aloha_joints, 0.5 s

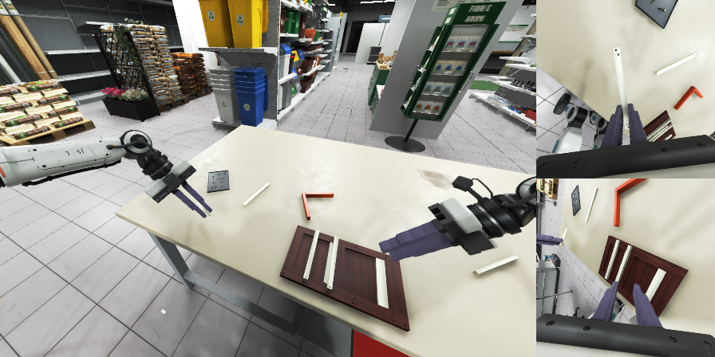R joints 103 72 -115 100 -48 63 13, 429 -248 124, -1 64 -77, 0 -77 -64, 34. L joints 97 58 -110 84 -55 66 64, 508 262 99, 1 -51 -86, 75 -56 34, 12. Torso joints 307. Base. Head 8 38. Camera 156 12 528, 78 11 -61, 14 -99 0
[1.698, 1.018, -1.912, 1.463, -0.954, 1.152, 1.111, 0.09, 1.799, 1.259, -2.001, 1.753, -0.841, 1.103, 0.229, 0.26, 0.307, 0.000, 0.000, 0.000, 0.140, 0.662]

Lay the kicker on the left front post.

[1.556, 1.042, -1.803, 1.642, -0.771, 0.956, 0.863, 0.00, 1.596, 1.260, -1.930, 1.633, -0.486, 1.088, -0.110, 0.26, 0.308, 0.000, 0.000, 0.000, 0.140, 0.662]
